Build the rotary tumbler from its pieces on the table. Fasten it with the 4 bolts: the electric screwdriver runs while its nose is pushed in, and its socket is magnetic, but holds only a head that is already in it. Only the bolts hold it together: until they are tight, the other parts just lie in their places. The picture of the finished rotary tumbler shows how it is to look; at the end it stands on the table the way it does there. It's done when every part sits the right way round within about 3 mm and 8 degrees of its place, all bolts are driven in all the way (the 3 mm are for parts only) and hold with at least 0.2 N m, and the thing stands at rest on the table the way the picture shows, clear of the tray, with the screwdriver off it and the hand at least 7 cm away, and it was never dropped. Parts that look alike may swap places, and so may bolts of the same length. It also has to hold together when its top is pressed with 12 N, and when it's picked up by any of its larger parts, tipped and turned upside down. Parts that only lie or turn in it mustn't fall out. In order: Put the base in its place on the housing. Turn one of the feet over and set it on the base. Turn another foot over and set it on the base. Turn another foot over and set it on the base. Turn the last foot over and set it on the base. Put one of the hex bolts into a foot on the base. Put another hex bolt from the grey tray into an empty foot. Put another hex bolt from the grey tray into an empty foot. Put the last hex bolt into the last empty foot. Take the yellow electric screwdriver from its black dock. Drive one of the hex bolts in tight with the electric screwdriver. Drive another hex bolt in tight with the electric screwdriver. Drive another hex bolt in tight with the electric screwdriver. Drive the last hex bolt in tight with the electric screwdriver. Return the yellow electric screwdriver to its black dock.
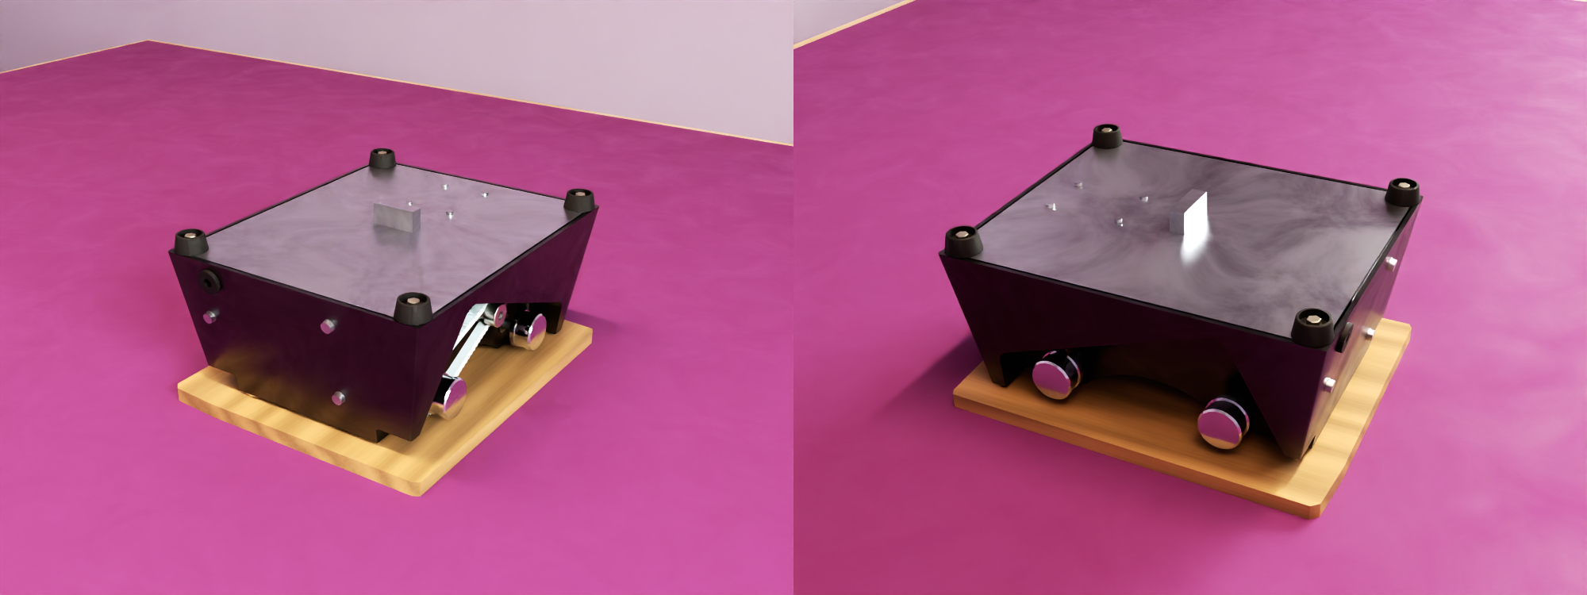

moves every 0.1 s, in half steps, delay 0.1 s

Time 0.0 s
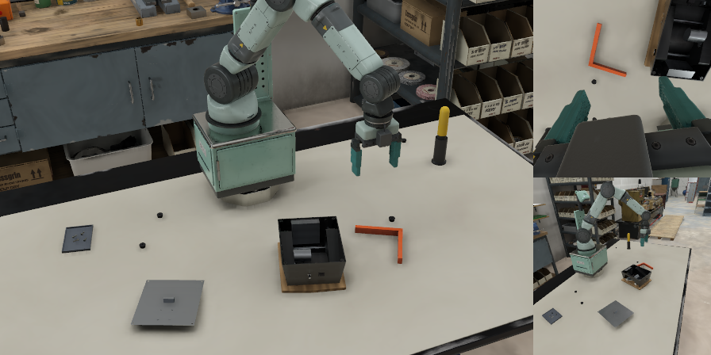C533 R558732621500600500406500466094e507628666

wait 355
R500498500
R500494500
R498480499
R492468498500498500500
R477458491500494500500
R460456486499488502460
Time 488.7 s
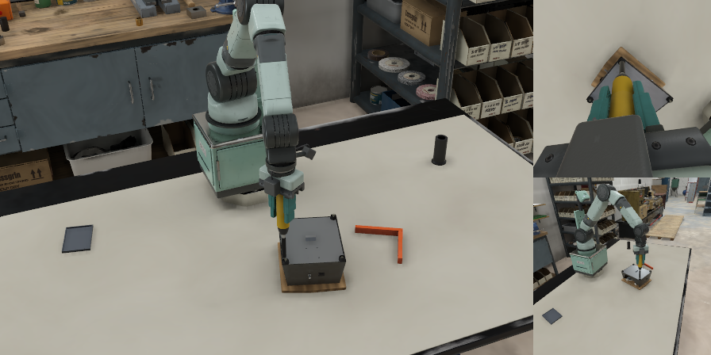C533 R499740584500600500421500561030e489631647

R502506501
R502504501
R500502500
R500502500
hold
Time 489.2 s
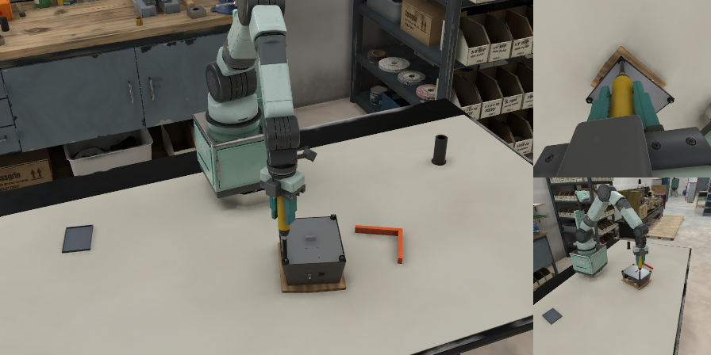C533 R500742584500600500421500561030e490632647

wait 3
R502502501
hold
R503500499
R503500499
R503500499500498500500
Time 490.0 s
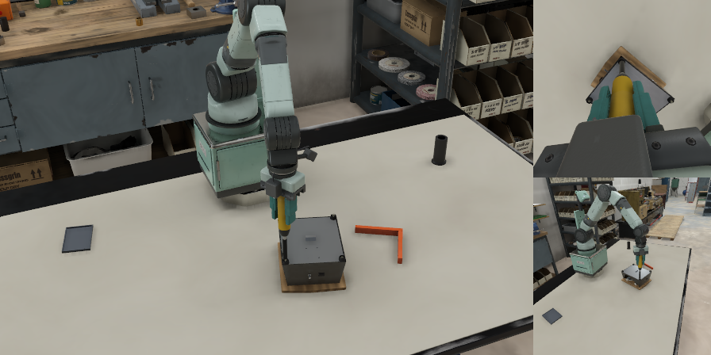C533 R500742584500600500421500562030e490632647

R502500501500488500500
R503502502500478500500
R503500499500468500500
R503500499501462498500
R500500500501460498500
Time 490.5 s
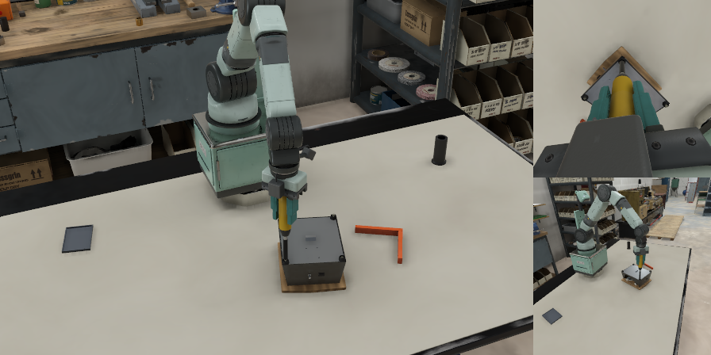C533 R500742584499600500411499546030e489632646

R502500501499460497500
R502502501501460498500
R503502499501460498500
R502500501501460498500
R502500501501462498500
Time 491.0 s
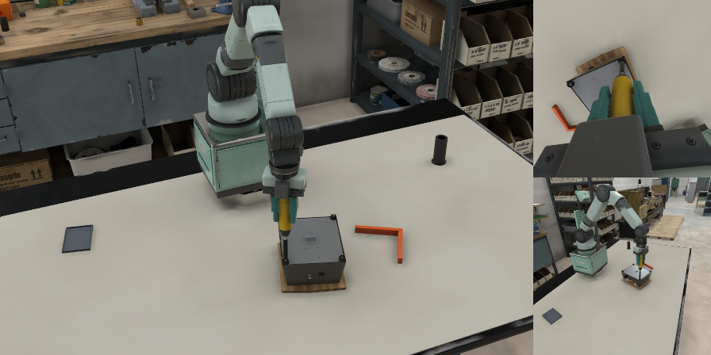C533 R501742584499600500401499515030e486632646

R500500500501468498500
R500502500501474498500
R497500501
hold
R497500501
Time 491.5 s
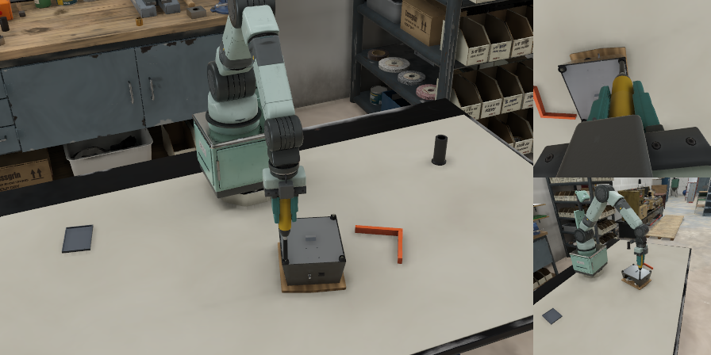C533 R500742584500600500401500490030e484631645

R498500499500500500500
hold
hold
hold
hold
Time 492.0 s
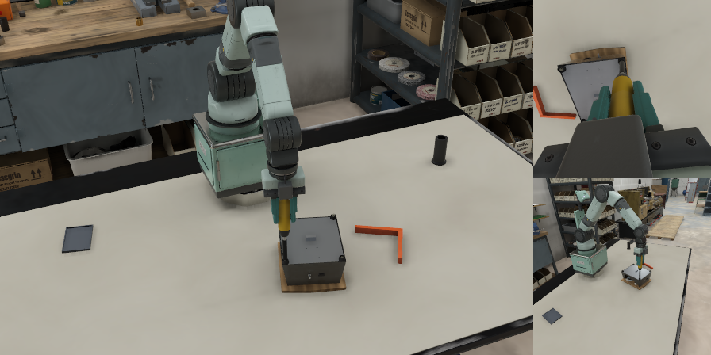C533 R500742584500600500401500490030e484631645

hold
R500502500
R500506500
R500512500
R500514500
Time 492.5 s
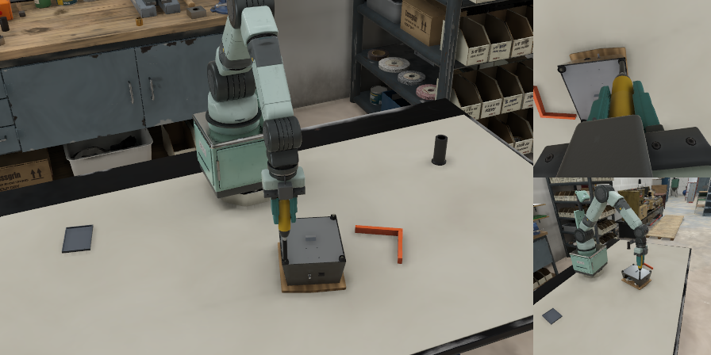C533 R500743584500600500401500490030e484632645

hold
hold
hold
R499508502
hold
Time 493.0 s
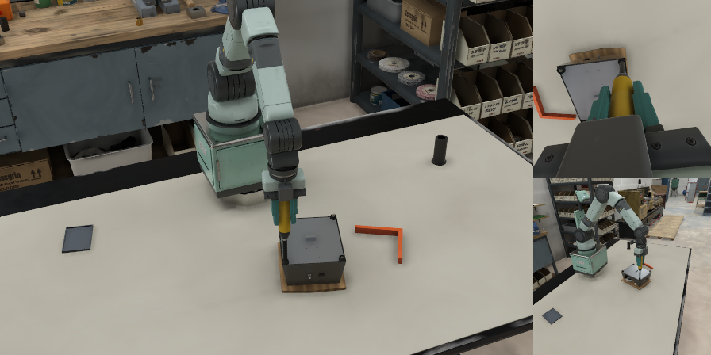C533 R500743584500600500401500490030e484632644

hold
R500510500
hold
hold
R499506502
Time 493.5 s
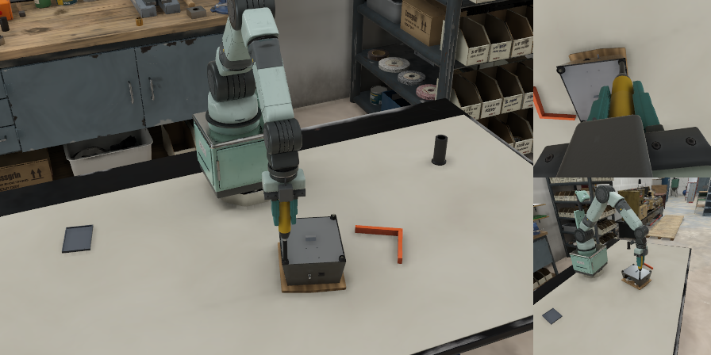C533 R500744584500600500401500490030e484632644

R499508502
hold
hold
hold
hold
